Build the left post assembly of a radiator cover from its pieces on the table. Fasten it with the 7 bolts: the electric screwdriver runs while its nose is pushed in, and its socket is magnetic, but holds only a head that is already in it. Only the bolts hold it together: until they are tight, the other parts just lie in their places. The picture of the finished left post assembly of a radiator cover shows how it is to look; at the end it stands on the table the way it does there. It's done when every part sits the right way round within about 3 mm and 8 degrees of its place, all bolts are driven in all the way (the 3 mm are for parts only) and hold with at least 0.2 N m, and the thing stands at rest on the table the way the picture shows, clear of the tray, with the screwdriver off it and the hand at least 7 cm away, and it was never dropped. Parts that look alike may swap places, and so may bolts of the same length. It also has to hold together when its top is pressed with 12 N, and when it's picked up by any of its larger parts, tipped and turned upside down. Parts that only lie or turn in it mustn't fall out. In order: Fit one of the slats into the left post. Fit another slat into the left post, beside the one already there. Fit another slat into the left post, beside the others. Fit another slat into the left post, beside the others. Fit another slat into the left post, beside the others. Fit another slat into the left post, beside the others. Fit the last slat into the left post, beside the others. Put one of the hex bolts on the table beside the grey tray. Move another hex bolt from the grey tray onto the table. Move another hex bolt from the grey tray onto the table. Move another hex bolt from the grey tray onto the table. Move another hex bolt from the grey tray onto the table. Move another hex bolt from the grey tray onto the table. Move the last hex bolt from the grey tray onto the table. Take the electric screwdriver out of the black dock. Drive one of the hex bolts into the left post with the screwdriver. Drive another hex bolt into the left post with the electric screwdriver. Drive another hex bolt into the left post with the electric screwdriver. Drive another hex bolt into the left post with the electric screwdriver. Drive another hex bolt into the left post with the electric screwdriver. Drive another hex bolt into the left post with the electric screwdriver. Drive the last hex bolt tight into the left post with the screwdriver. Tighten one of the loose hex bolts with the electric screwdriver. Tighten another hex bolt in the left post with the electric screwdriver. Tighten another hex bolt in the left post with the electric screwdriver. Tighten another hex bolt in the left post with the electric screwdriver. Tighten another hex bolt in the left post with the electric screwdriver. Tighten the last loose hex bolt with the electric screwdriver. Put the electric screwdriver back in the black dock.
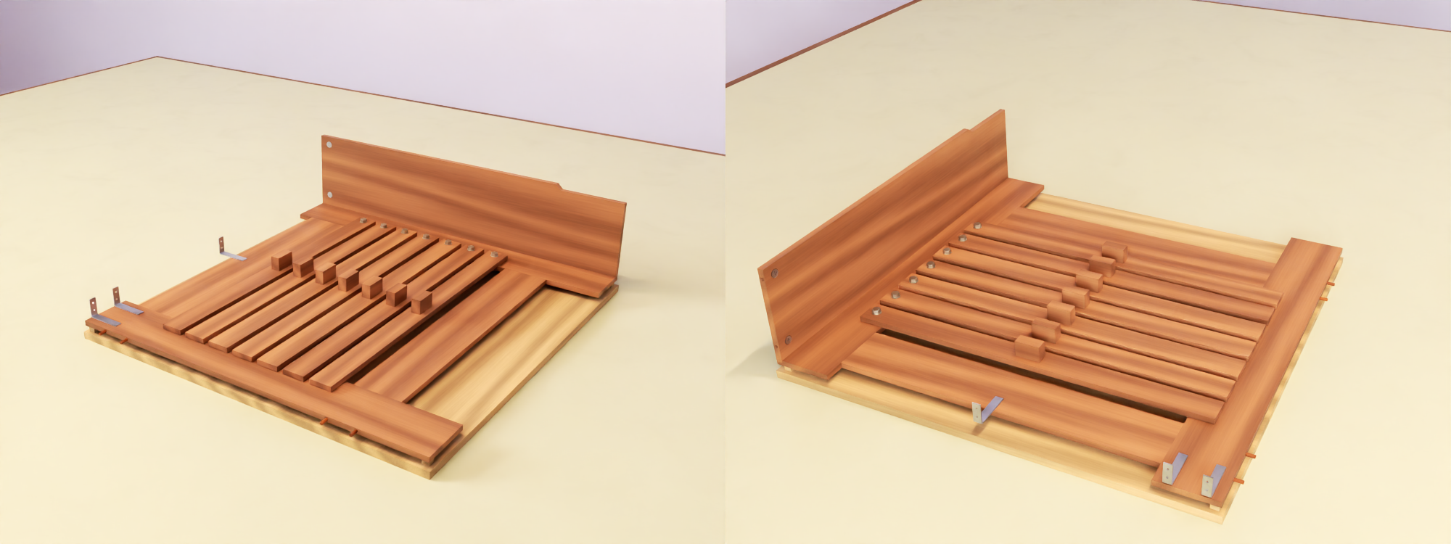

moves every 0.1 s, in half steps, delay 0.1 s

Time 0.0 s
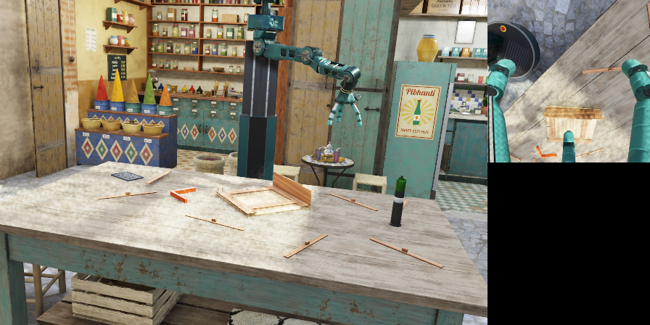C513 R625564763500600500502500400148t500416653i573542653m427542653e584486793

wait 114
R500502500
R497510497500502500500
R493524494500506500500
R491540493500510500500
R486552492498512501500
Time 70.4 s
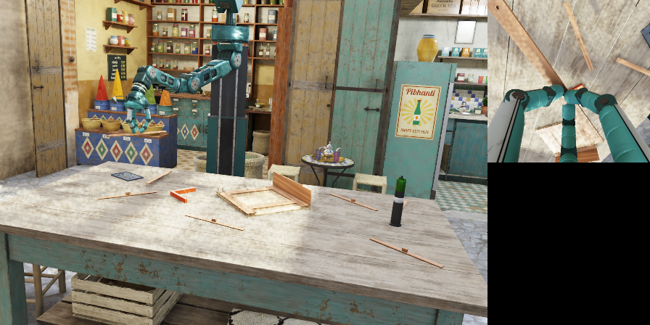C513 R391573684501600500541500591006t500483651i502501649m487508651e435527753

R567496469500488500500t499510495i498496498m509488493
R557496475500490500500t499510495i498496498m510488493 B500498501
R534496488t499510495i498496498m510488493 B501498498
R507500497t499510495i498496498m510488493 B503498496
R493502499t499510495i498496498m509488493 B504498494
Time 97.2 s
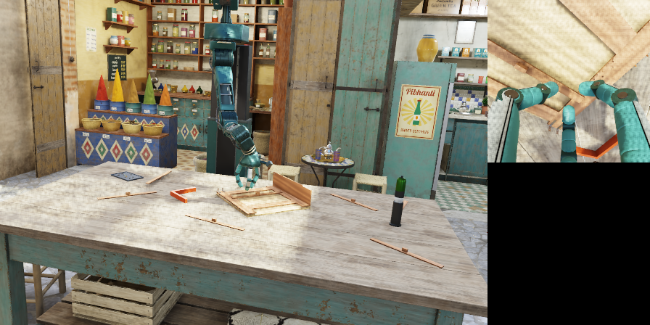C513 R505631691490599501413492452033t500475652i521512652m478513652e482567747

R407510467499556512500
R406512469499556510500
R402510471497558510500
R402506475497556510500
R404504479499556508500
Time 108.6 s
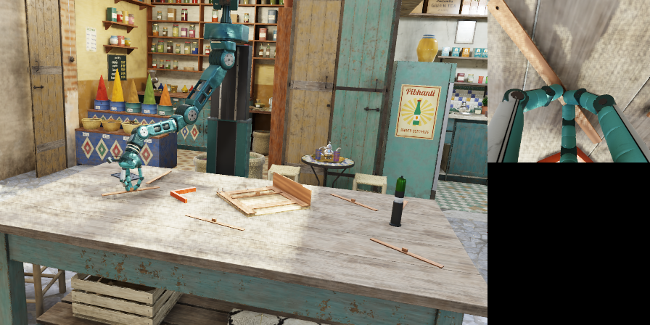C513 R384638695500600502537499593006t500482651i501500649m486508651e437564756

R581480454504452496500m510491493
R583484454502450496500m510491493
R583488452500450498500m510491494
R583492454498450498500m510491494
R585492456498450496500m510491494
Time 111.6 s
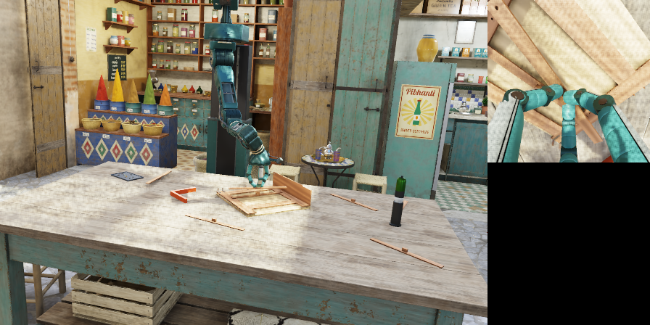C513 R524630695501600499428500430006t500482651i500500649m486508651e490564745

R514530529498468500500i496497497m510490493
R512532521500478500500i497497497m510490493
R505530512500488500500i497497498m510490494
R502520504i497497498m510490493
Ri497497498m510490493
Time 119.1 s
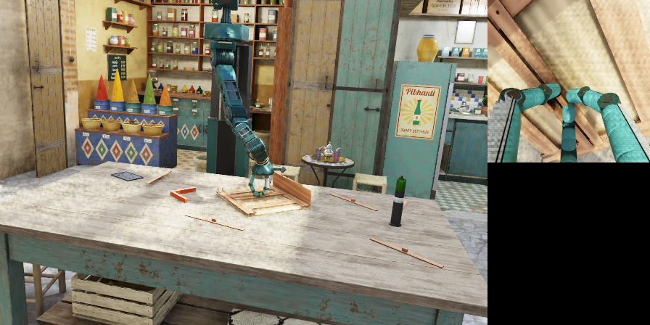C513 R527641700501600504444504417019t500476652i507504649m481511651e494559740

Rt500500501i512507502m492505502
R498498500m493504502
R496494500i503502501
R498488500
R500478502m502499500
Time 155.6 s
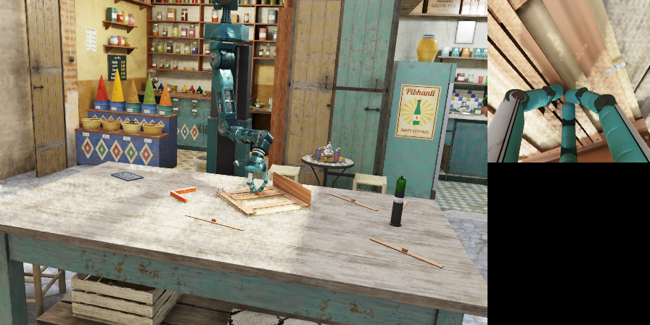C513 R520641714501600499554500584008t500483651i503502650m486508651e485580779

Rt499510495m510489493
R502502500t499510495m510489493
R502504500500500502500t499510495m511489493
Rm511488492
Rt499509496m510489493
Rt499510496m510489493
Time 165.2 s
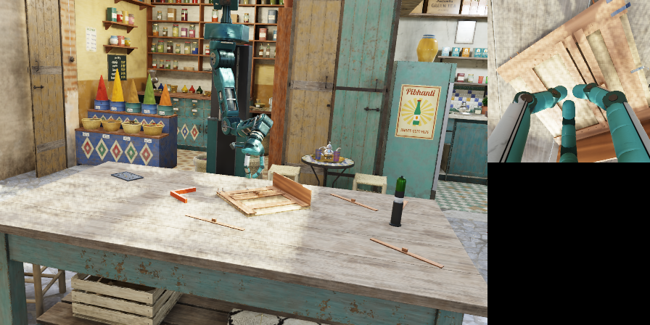C513 R512617693494599491553511584010t500490653i512507653m487508653e489576769

R458442421491502509500t500505500i495497500m505497500
R460444421491500509500i495497500m505497500
R466446420490500507500i495497499m505497499
R468444420492500505500t500504498i496498498m503498498
R464442422492498505500t500513493i485491490m514492491
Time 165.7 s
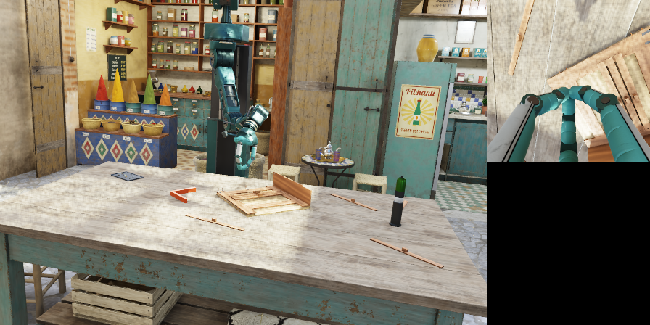C513 R501600668487598482552522582000t500493654i508505654m492505653e492568751

R460442423490498505500t500523486i473485479m526485480
R460444423490498505500t500531477i464479465m535480467
R460442423490498505500
R460442423490498505500
R461442425490498505500
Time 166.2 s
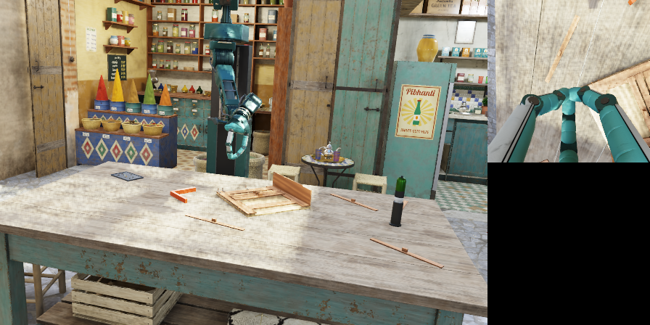C513 R491586649483595475550530581000t500495653i506503652m494503652e491559739

R459444429490498505500
R461444435490498505500
R466446440492498505500
R470452450492498503500
R475458458492498503500
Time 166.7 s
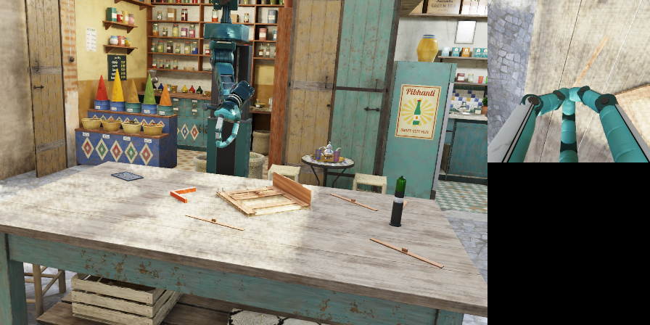C513 R480570630480592468547538580000t500495653i506503652m494503652e487544724

R482468467494498502500
R486474477496498500500
R493486488
hold
hold
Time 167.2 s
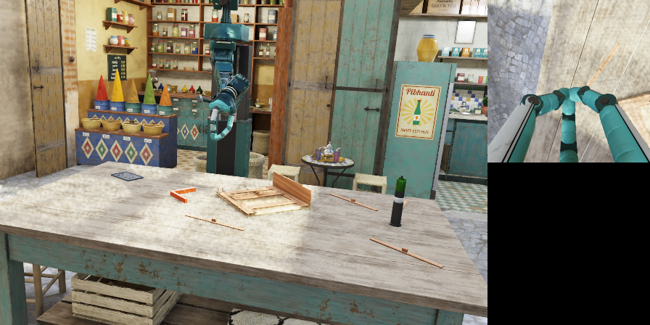C513 R477565624480591465545541579000t500495653i506503652m494503652e486539721

R500500500
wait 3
R500506500
R500516500e500516500
R500526502e500530500
R500534500e500538500
R500540500e500542500
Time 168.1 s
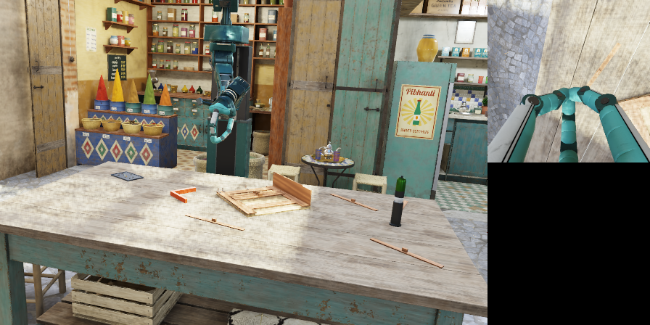C513 R477569624480591465545541579000t500495653i506503652m494503652e486544721

R500550500e500550500
R500556500e500558500
R500562500e500566500
R500568500e500574498
R500570498e502582496
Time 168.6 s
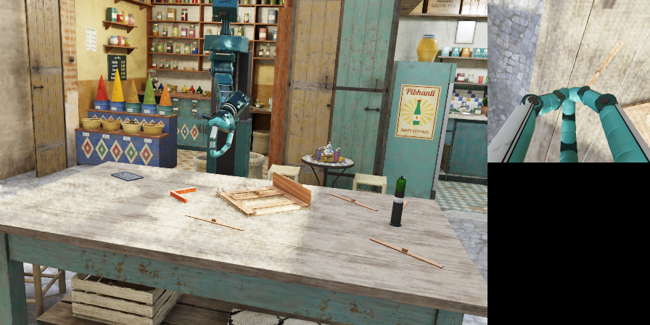C513 R477582624480591464545541579000t500495653i506503652m494503652e486555721

R500574498e501590492
R500574498e501598490
R500574500e503604486
R500572498e503610484
R500570496e505614480
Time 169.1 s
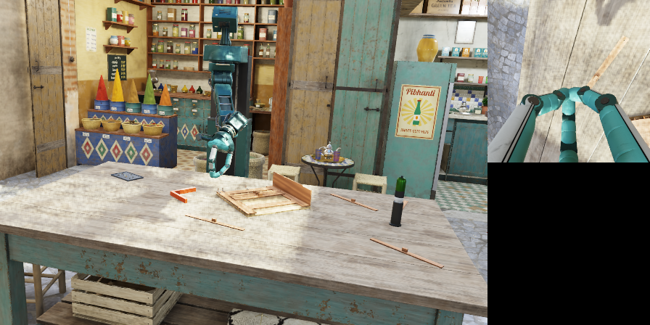C513 R477604625480591463545542579000t500495653i506503652m494503652e485574724

R500564496e504618478
R502558496e506618475
R502552496e506618473
R502546496e506614472
R500538496e506606470
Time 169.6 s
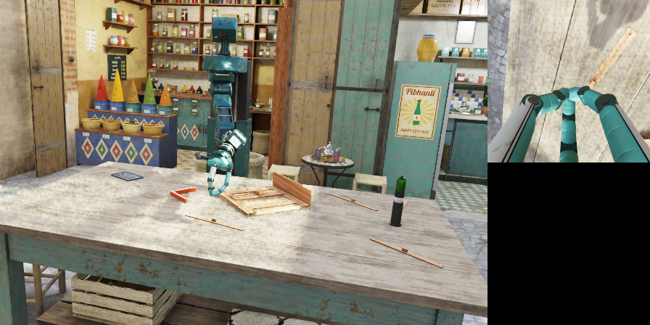C513 R477619625480591463545542579000t500495653i506503652m494503652e485585724

R500528496e506596470
R500518496e506584472
R502508496e506568473
Re506552475
Re505540480
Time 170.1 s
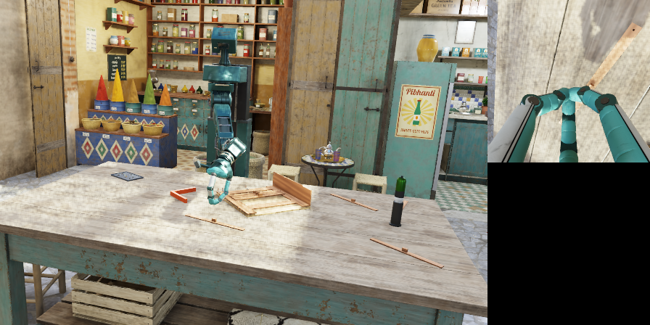C513 R477627625480591464545542579000t500495653i506503652m494503652e485597723

Re503528486
hold
hold
hold
hold
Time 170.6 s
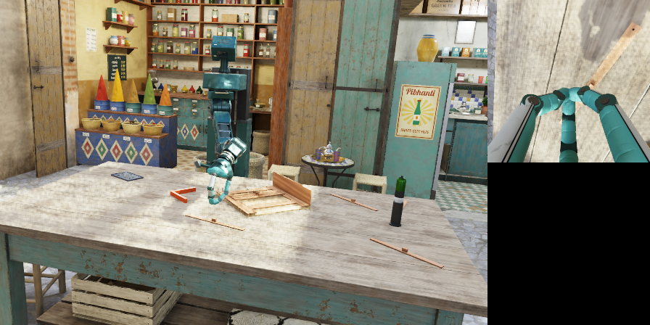C513 R477626624480591464545541579000t500495653i506503652m494503652e486600721

hold
hold
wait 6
R500498500
R500482502
R502466502
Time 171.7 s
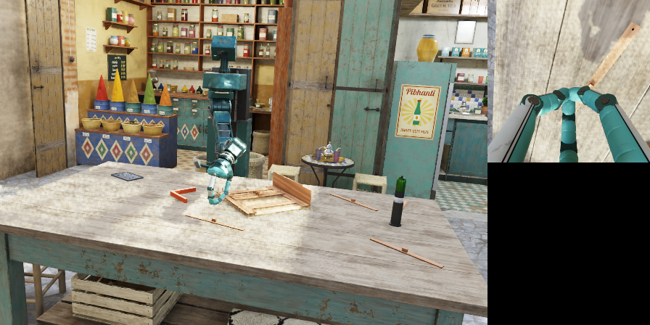C513 R477626624480591465545541579000t500495653i506503652m494503652e486600721

R502490500
R502530498
R500558498
R496564500
R496558502
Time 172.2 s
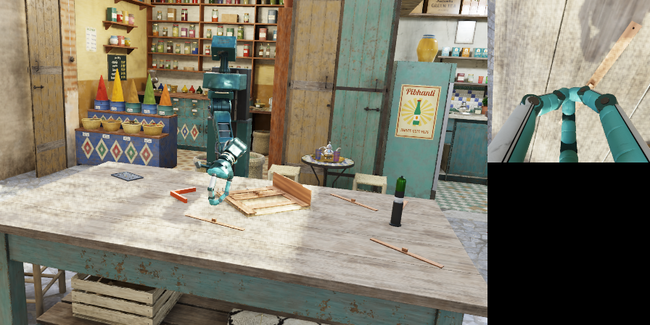C513 R477631624480591465545541579000t500495653i506503652m494503652e485602722

R498542500
R500524500
R500510500
hold
hold
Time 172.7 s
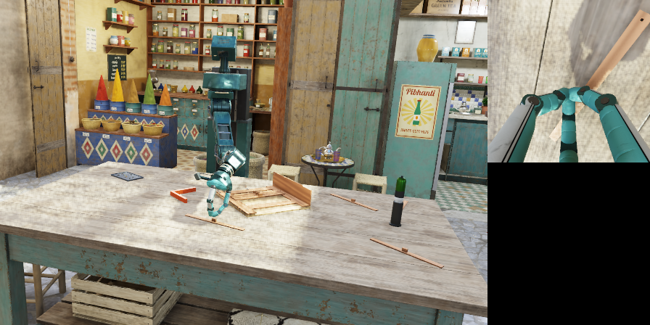C513 R477639624480591465546541579000t500495653i506503652m494503652e485604723

hold
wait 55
R500508500
R498518500
R498524500
R498522502
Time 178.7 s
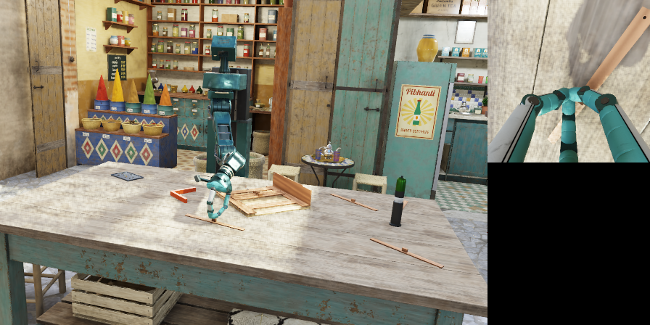C513 R477642624480591465546541579000t500495653i506503652m494503652e485604723

R498518502
R498512502
R500506504
R503504510
R507502516
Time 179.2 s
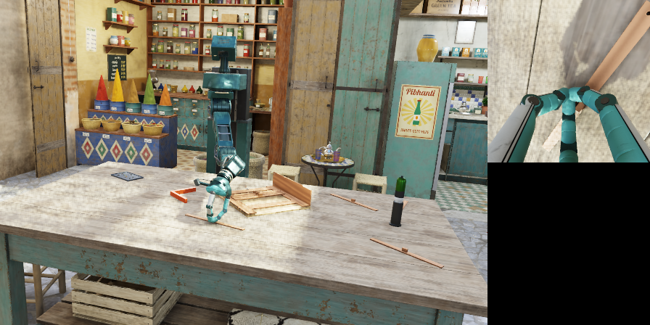C513 R477645626480591465546541579000t500495653i506503652m494503652e485606725

R512498521
R514496525
R516498529
R518500529
R518500523
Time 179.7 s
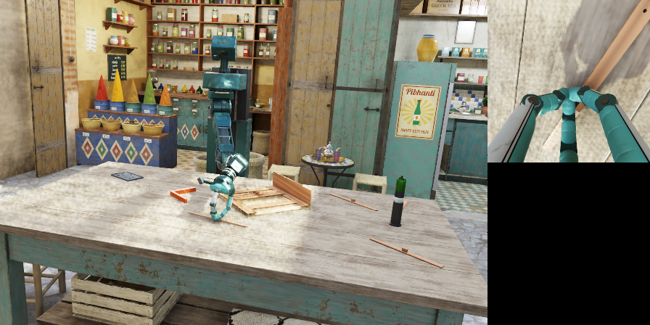C513 R481644632480591464545541579000t500495653i506503652m494503652e486612730

R513498515i466480467
R507498510
R502492504
R500482500
R500484500
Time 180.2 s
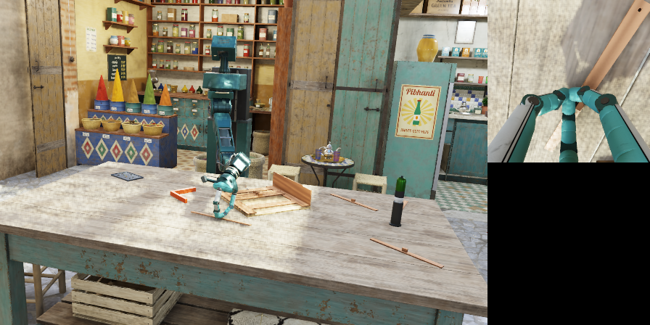C513 R482643635480591465545541579000t500495653i506503652m494503652e487614731

R498494500
hold
hold
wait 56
R500488502
R500470502
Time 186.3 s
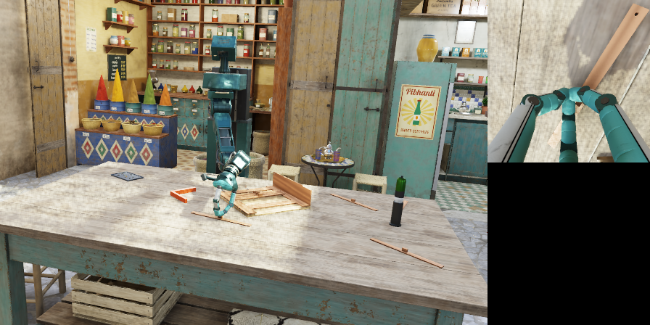C513 R482641635480591465545541579000t500495653i506503652m494503652e487613731

R500462500508498495500t500525481i470483472m529483473
R502468498521496490500t500507492i488493488m511494489
R502478496531494484500t500485499i509505498m490506499
R502492496537494481500t500481501i516509501m484509502
R498500500535494481500t500483502
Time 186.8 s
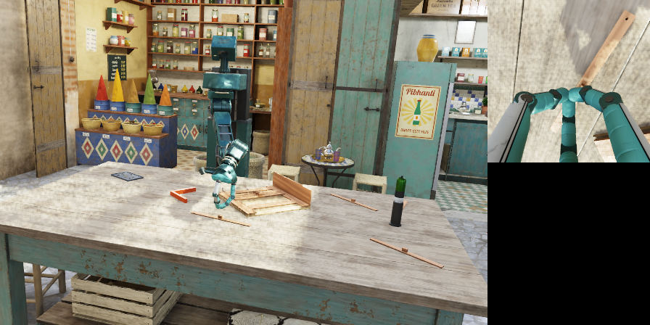C513 R483634635490598484545519587013t500483651i512507650m488507650e485601721

R500504504531494482500
R500512504521496486500
R502522502510498493500
R500522502
R500510500
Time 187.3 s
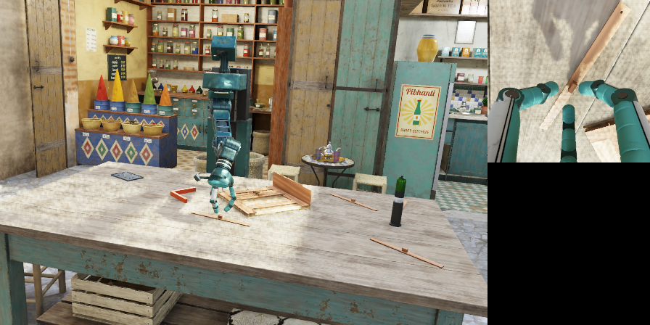C513 R483638636500600500544500590033t500475652i521512652m479512653e483592716

hold
R500500500
hold
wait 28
R500506500
R498514500
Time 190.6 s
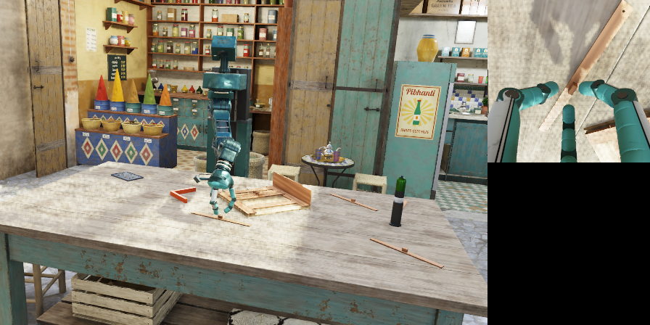C513 R483639636500600499544501590033t500475652i521512652m479512653e483593717

R498520500
R500520500
R500518500
R500516500t500501500i499499500m502499500
R500512500t500505500i496498500m505497500
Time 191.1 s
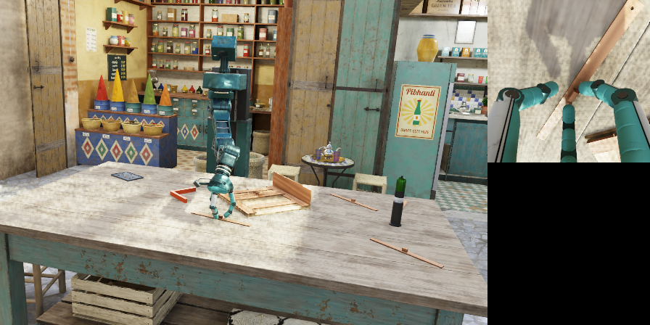C513 R483644636500600500544500590033t500475652i521512652m479512653e482594717

R500506500
Rt500505500i496497500m505497500
R500502500t500505500i496497500m505497500
Rt500505500i496497500m505497500
Rt500505500i499500500m501499499
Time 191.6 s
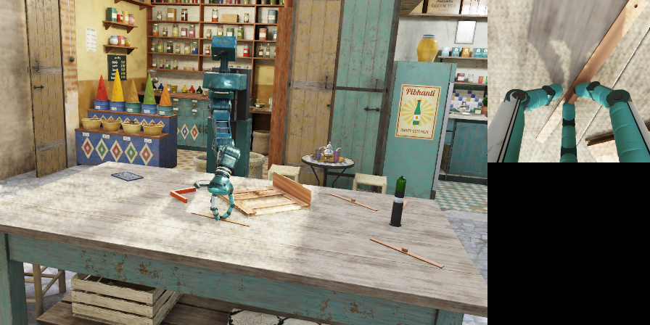C513 R483645636500600499544501590020t500482652i517510653m484509653e482594717

Rt500505500
Rt500505500
Rt500505500
Rt500505500
Rt500505500
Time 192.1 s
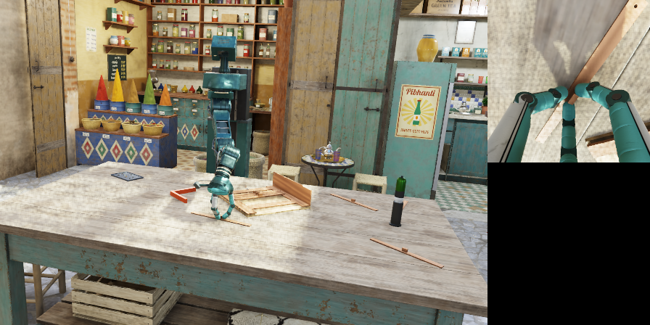C513 R483645636500600499544500590014t500491653i516509653m484509653e482594717

Rt500501499i498499499m502499499
Rt500503497i494497497m506496497
Rt500506496i489494495m511494495
Rt500508495i486492492m514492492
hold
Rt500505497i487492493
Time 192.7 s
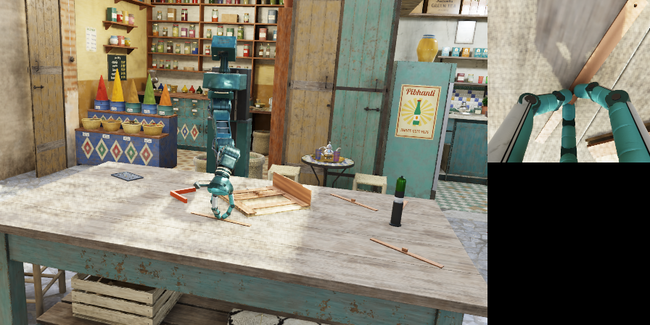C513 R483645636500600500544500590008t500496650i515509652m485509652e482594717

Rt500504498m513493493
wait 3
Rm513493493
Rm513493493
Rm513493493
Rm513493493
Rm513493493
Ri487493493m513493493
Rm513493493
Ri487493493m513493493
Ri487493493m513493493
Ri486493493m513493493
Ri486493493m514493493
Ri487493493m514493493
Ri487493493m513493493
Ri486493493m514493493
Ri486493493m514493493
Ri486493493m514493493
R498496500i486493493m514493493
R492484503i486493493m514493493
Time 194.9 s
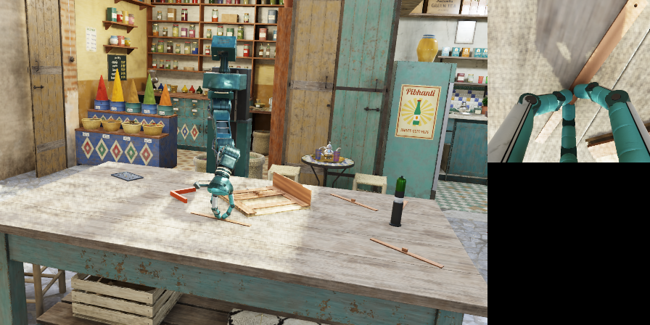C513 R483645636500600499544500590008t500497649i515508652m485508652e482594717

R478472504500504500500i486494493m514493493
R454472507502512500500i486494493m514494493
R429478511502520500500i486494493m514494493
R407484519502526500500i486494493m514494493
R396488526504530500500i486494493m514494493
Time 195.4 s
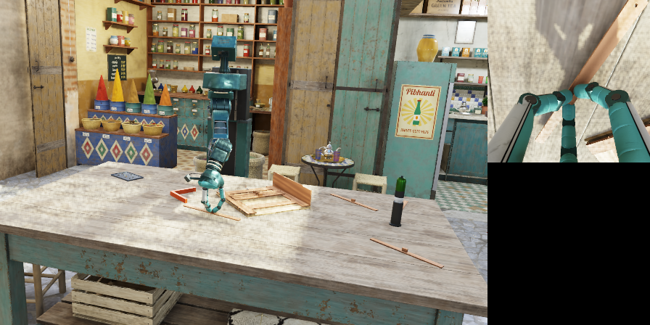C513 R471639638500600500553500585008t500497649i515508652m485508652e478595717

R394488528504532502500i486494493m514494493
R396488529502532502500i486494493m514494493
R396490535502532500500i486494493m514494493
R397492539502532500500i486494493m514494493
R403492541502530500500i486494493m514494493
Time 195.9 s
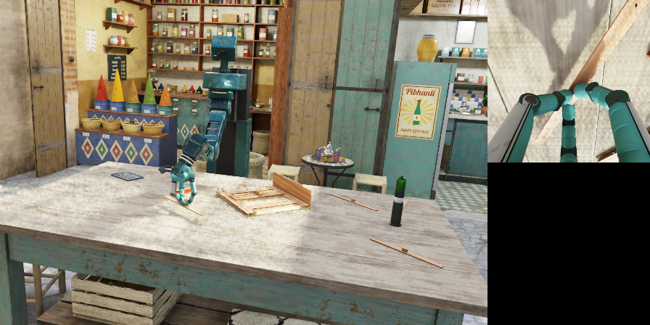C513 R443636646501600502575498566008t500497649i515508652m485508652e465598719

R405494545502532500500i486494493m514494493
R407494551502532500500i486494493m514494493
R408494555502532500500i486494493m514494493
R408494559502532500500i486494493m514494493
R408494561502532500500i486494493m514494493
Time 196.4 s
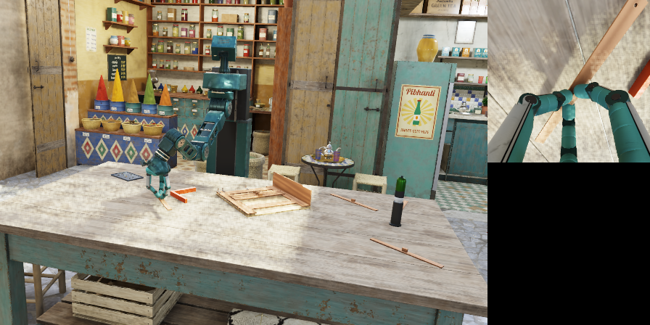C513 R415634661502600503593497538008t500497649i515508652m485508652e449601724

R412496562500530500500i486494493m514494493
R418498564500530502500i486494493m514494493
R421496568502530502500i485494493m514494493
R423494570502530500500i485494493m514494493
R425496572500530500500i485494493m514494493
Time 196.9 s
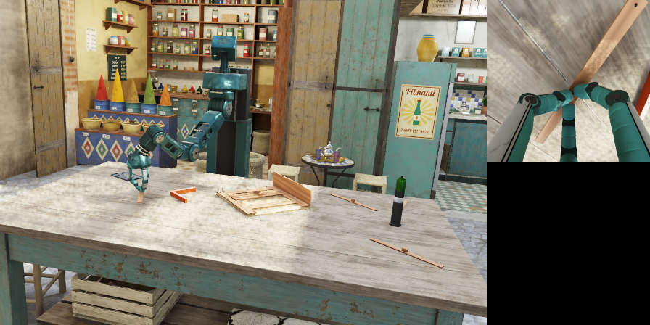C513 R392633679503600502599497510008t500497649i515508652m485508652e437604731

R427500575500528500500i486494493m514494493
R429500579500526502500i486495493m514494493
R432498583500526502500i486495493m515494493
R434496583500526502500i485495493m515494493
R436498585502524500500i485495493m515494493
